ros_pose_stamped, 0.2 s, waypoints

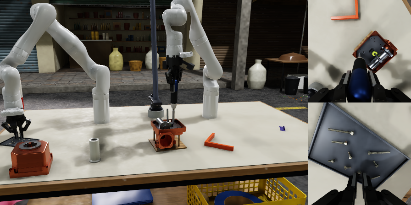R 281 -718 30, -19 -2 -98, 18 -98 -1, 10. L 384 21 265, 1 1 -100, 77 -64 -1, 32. Camera 1592 -265 513, -96 15 -25, 16 99 0
right_pose: {position: {x: 0.2813, y: -0.7177, z: 0.0302}, orientation: {x: 0.991, y: 0.093, z: -0.096, w: 0.003}}
right_gripper: {position: 0.0097}
left_pose: {position: {x: 0.3841, y: 0.0214, z: 0.2647}, orientation: {x: -0.906, y: -0.423, z: -0.005, w: 0.006}}
left_gripper: {position: 0.0320}

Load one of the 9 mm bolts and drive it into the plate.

right_pose: {position: {x: 0.2812, y: -0.7175, z: 0.0300}, orientation: {x: 0.991, y: 0.093, z: -0.096, w: 0.003}}
right_gripper: {position: 0.0093}
left_pose: {position: {x: 0.3840, y: 0.0214, z: 0.2607}, orientation: {x: -0.906, y: -0.423, z: -0.008, w: 0.004}}
left_gripper: {position: 0.0004}
